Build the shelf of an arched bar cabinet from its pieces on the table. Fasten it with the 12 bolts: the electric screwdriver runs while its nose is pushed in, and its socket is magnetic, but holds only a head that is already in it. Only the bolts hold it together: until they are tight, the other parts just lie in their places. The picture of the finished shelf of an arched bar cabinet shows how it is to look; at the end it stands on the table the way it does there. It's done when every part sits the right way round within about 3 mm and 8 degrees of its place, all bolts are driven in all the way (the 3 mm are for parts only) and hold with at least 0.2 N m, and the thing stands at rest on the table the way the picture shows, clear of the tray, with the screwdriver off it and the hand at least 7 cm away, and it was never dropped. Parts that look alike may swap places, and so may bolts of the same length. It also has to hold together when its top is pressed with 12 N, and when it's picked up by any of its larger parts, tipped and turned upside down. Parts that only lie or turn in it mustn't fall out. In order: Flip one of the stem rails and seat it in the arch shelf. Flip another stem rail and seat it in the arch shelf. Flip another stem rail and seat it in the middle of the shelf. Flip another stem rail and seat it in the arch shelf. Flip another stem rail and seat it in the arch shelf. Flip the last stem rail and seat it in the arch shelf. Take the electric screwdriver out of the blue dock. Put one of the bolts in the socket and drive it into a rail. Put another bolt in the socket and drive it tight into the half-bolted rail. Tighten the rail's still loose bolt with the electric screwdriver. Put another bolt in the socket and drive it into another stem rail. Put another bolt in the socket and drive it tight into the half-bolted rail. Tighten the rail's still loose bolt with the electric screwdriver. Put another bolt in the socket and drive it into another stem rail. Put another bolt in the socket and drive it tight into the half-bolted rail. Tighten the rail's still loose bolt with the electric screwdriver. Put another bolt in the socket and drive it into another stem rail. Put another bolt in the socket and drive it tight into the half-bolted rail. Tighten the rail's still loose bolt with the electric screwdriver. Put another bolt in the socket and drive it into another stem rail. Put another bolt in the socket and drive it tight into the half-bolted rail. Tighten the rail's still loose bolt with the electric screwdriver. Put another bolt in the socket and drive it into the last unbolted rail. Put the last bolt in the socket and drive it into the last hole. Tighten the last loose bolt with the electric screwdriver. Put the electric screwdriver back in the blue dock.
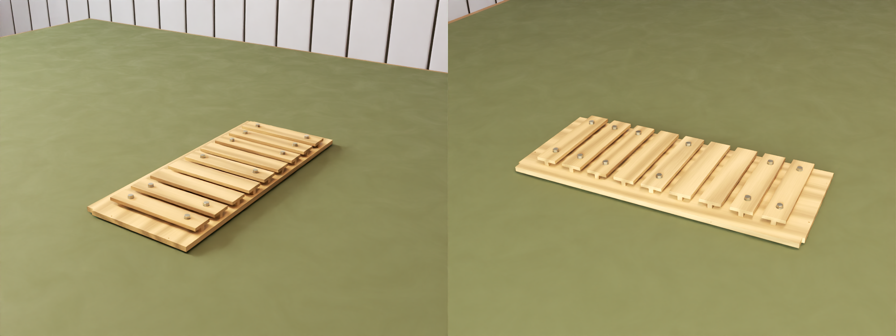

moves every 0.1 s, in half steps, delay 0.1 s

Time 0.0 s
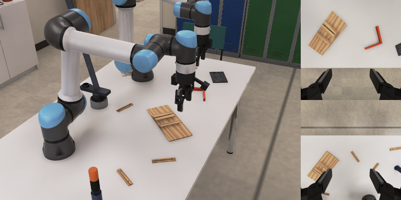C531 R533679534501600500455500411085 L562679638500600500545500589086

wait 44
R500500500500500500460 L500500500500500500460
R499506507500498500460 L492506500499496501460
R497514519500494500460 L480512501497492500463
R493524534500488500472 L462522503495484503500
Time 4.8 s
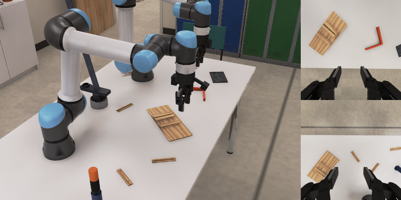C531 R533680535501600500456500410047 L561680639500600500543500590043

R491534549500484500500 L445530507493476505500
R489548563500478500500 L430540510492470506500
R488558570500474500500 L420546509488466508500
R487562574500472500500 L411552509488462511500
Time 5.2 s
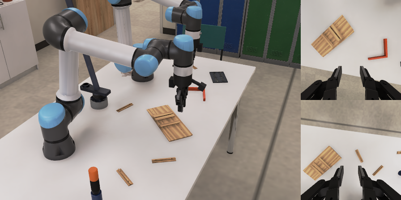C531 R532688547501600500469500405036 L548687640497600494525507597045

R487562577500472500500 L408552509489462512500
R486562579501472499500 L410552511489464512500
R487562577501472499500 L413552510491466513500
R487562577501472499500 L411554512492466515500
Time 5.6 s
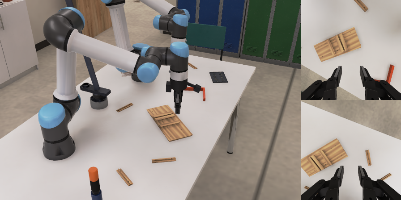C531 R529702564500600500490500401036 L528699643491598485497515599045

R486560579500472500500 L411552512492466515500
R489558581500472500500 L411550512491468516500
R492558581501472499500 L411550512492468517500
R490560580501472499500 L413552510494470519500
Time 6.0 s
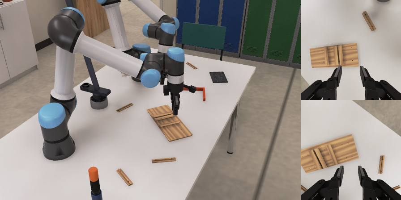C531 R527715581500600499511499401036 L509710645485596476470519594045

R490560577501470499500 L413552508495472520500
R488562567501474499500 L411552509497472521500
R488564559501478499500 L410550511498474523500
R488558543501484499500 L410550511498476523500
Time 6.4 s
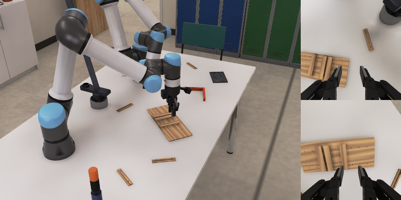C531 R525728597501600500531499405036 L490722648477593470448514584045

R491548525500492500500 L413548508498478523500
R496534513500496500500 L420550509500480521500
R499524504 L431552511501484520500
R500512500 L451550510501490514500
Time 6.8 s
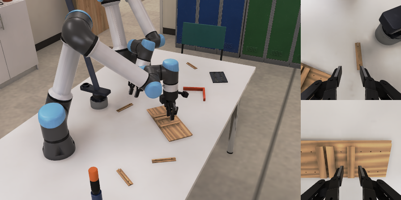C531 R523738602501600499537499407036 L472733650468589466433505574045

L469544505499494510500
L486534501
R500500500 L499522499
L501512499
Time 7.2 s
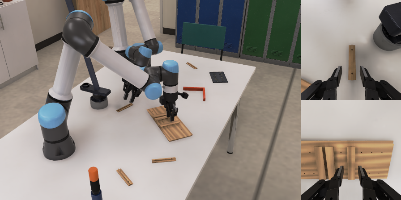C531 R523739602501600500537499407036 L466741651465587465430500571045

hold
L500500500
hold
hold
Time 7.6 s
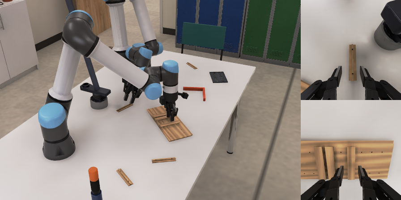C531 R523739602501600500537499407036 L466742651465587465430501572045

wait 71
R500502500500500500495 L500502500500500500486
R499510499 L497508500
R496522499 L496512502
R494528497
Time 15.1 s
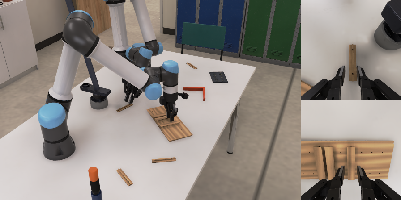C531 R523740602501600500537499407031 L466743651464587465430500572031

R497528497 L499502501
R499520499
hold
hold
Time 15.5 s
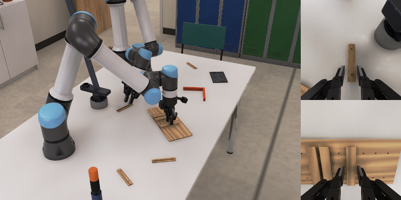C531 R522745602501600500537499407031 L466744651465587465430500572031

hold
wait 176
L500502500
R501502499 L499502499505500497500
R501504499501498499500 L497504500508500494500
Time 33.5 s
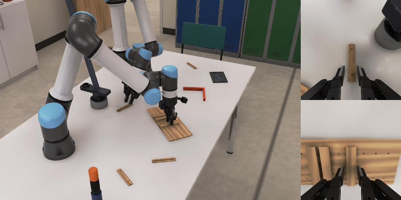C531 R522745602501600500537499407031 L466744651465587465430500572031

L496508499512500489500
R500502500 L494512497514500488500
L496514499509500490500
L499516501505500494500
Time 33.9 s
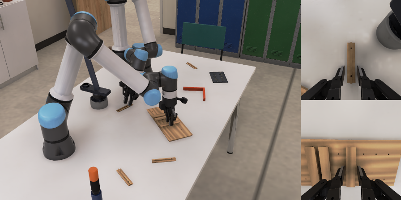C531 R522746602501600500538500407031 L465746651472592473430499572031

L500512500
L500508500
hold
R500500500500500500487 L500502500500500500488
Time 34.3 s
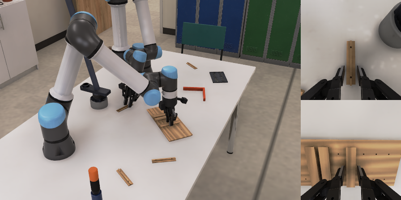C531 R522746602501600500538500407031 L464748651473593474430500572031

hold
hold
hold
hold
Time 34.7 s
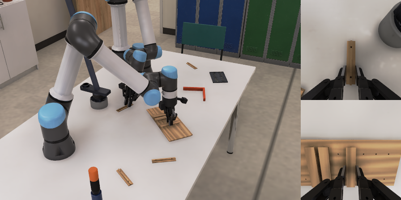C531 R522746602502600500538499407022 L465748651473593474430500572022

R500502500500500500495 L500502500500500500495
L500502500
hold
hold
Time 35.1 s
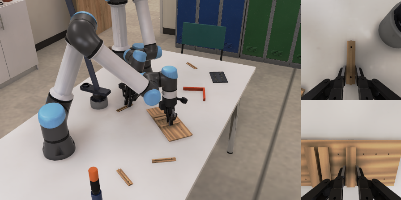C531 R522746602502600500538499407022 L465748651474593475430499572022

hold
hold
R500500500 L499502499
L500500500
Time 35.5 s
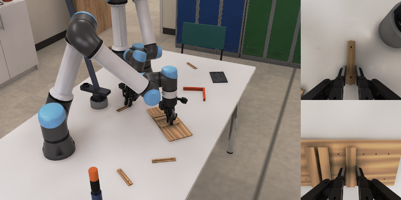C531 R522746602501600500538500407022 L465748651474593475430500572022

hold
hold
hold
hold
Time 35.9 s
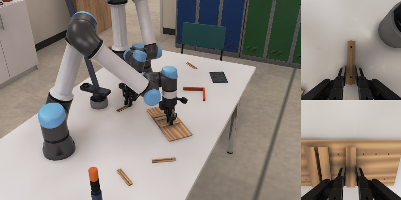C531 R522746602501600500538500407022 L465748651473593475430500572022

hold
hold
hold
R500500500500504500500
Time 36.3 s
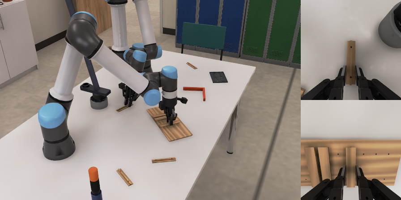C531 R522746602501600500538500407022 L465748651473593475430499572022

R499500499500510500500
R496500499500516500500
R493500499500522500500
R492500500500530500500
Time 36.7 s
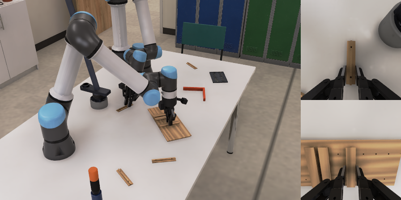C531 R522746601502600500530499405022 L465748651473593475430500572022

R492500500500534500500
R492500500500534500500
R492500500500532500500
R490500502500532500500
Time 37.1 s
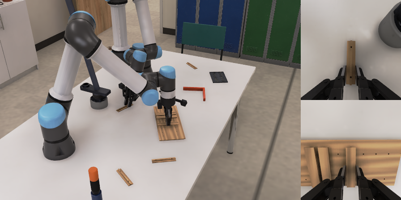C531 R520746601502600500505499400022 L465748651473593475430499572022

R492498503500532500500
R492498503500532500500
R492500503501532501500
R492500503501532501500
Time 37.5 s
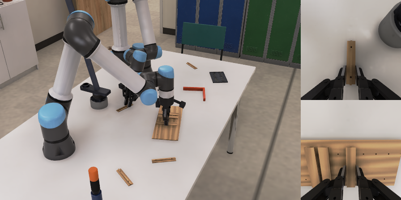C531 R518746602501600499481500402022 L465748651473593475430500572022

R493500505500532500500
R493500505500530500500
R495500503500524500500
R496500502500518500500
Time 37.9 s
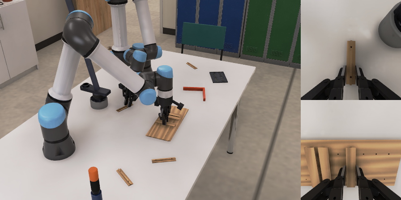C531 R517746603501600500460500409022 L465748651473593475430499572022

R496500502500512500500
hold
R500500500500502500515
R500500500500500500510
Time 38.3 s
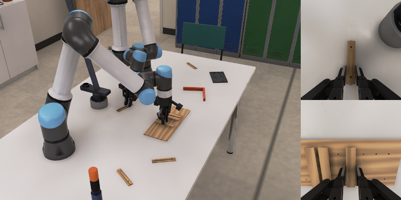C531 R516746603501600499453500412022 L465748651473593475430500572022

hold
hold
hold
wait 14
R501496501 L500494500
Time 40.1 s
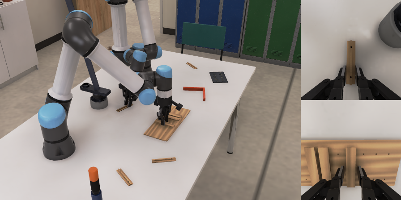C531 R516746603501600499453500412032 L465748651473593475430500572022

R501488501 L500486500
R501476499501500501500 L503476500
R503466497503502503500 L504466498499502499500
R507460493510506509500 L512460492491504498500
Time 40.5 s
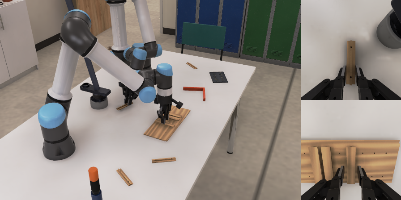C531 R516742603501600500453500412032 L465744651473593474430500572022

R514456488518512519504 L523460486486508495500
R524460482528520528500 L537464477477514493500
R533466476539526535500 L549468469471518487500
R538474470546532539500 L559472464467520483500
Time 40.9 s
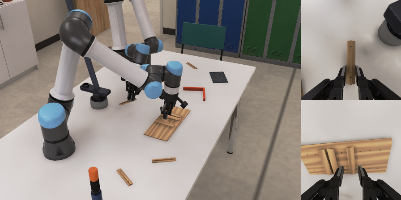C531 R520734600487598517443507418036 L471736647475590464437513576022

R541476467549536538500 L563476463463524478500
R541478467553540537500 L563476463462526474500
R542478468554542532500 L565476464463526472500
R543478466553544531500 L565476464464526468500
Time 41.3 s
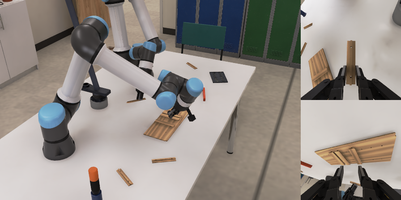C531 R528728593474579555421515441036 L484730639480581445456543579022

R545476465554546530500 L564476461465526464500
R546476466553550528500 L564476461465526461500
R548476465550550526500 L564478461467528459500
R545478471545548522500 L563478463469528456500
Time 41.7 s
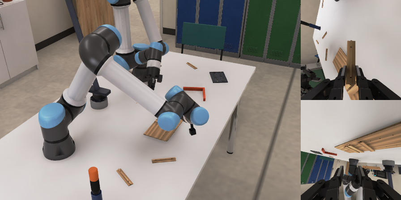C531 R538723586486547587403513477036 L498725630487569429487570571022

R541482481539544519500 L563478463469528454500
R531488495529534515500 L563476463470528452500
R523494507520524510500 L564474461470528449500
R513498512512514505500 L563474463472526448500
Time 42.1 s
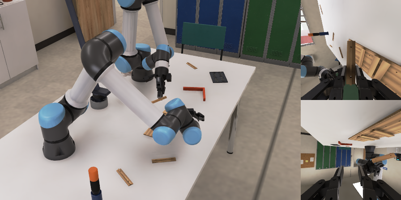C531 R545719583508524597400503507036 L512720622493556418527581553022

R506502514506506503500 L562476464473526446500
R502500510 L562476464474526445500
L562476464476526443500
L562476464476526440500
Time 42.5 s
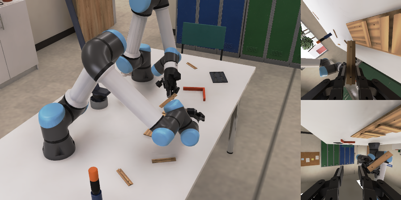C531 R546719585511520597401501511036 L525714614495542410567569528022

L560476466476526440500
L562476467476524440500
L565478467476524440500
L558480469480520444500
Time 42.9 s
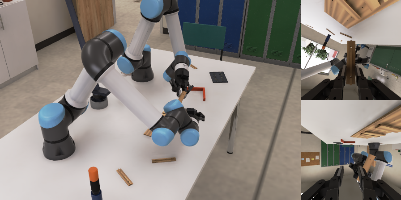C531 R546719585512520597401501512036 L539709606493529404594535503022

L548480473482516451500
L536484478487512464500
L523490486490508478500
L511496494494504489500
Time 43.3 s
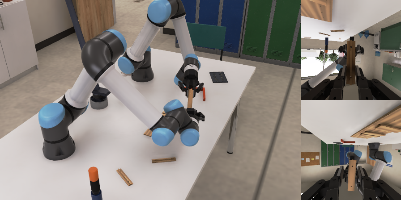C531 R546719585512520597401501512036 L548705601489520403599503490022

hold
hold
hold
hold
L501500499
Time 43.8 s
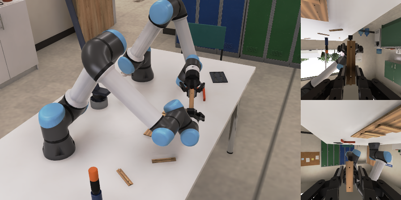C531 R546719585512520597401501512036 L549705601489519402599500488022

hold
L500500500
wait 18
R501500501500500500494
R502494504
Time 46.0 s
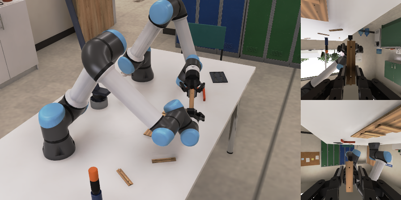C531 R546719585512520597401501511036 L549705600489519402599500488022

R503486508
R504472514
R507464519
R507464522501500499500
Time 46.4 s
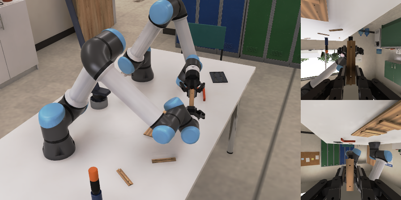C531 R547716587511520597401501511030 L549705600489519402599500488022

R505468521
R502478518
R502490515
R502498510
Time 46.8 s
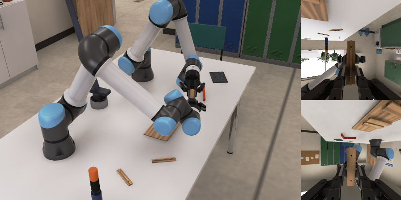C531 R548709592512520597401502511030 L549705600489519402599500488022

R500500506
hold
hold
R500500500
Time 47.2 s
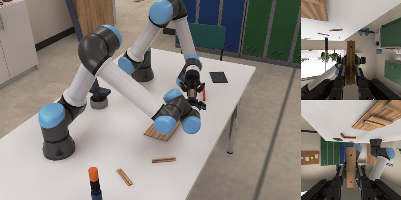C531 R549709593512519597401502511030 L549705600489519402599500488022

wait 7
R500500500500500500488
hold
hold
hold
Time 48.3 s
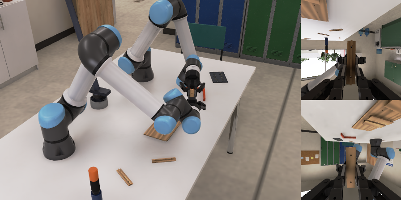C531 R548709593512519597401502511022 L549705600489519402599500488022

hold
R500500500500500500495
hold
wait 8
L500500500500500500515
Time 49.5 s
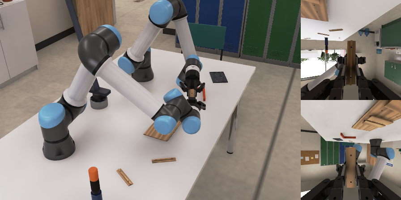C531 R548709593511520597401502511022 L549705600489519402599500488022

L500500500500500500512
hold
hold
hold
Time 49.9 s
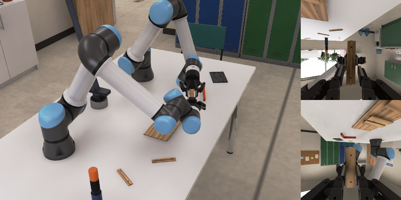C531 R548709593512519597401502511022 L549705600489519402599500488034

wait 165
L500500503
R498500496499498499500 L499498510
R497502495496496499500 L501498520501498501500
R492506500490488499500 L507500534505494507500
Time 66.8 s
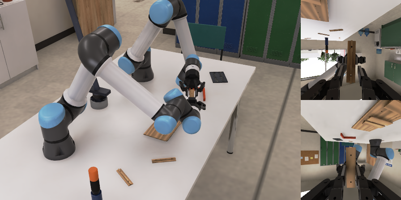C531 R548709593511520597401503510022 L549705602489519402599500489034

R486510512483476498500 L514502550506490514511
R482516526473462494500 L525506568510482525500
R478524539464454492500 L533512580513474536500
R476530548458448490500 L537518587518468546500
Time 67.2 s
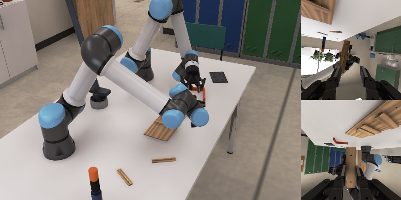C531 R545712597491535593401505489022 L553706615497523403599515500045

R475534552454448488500 L540520590520464550500
R476534554453448487500 L542522591518460551500
R476532554451448483500 L538522593517458550500
R476532551449450479500 L531522595514460547500
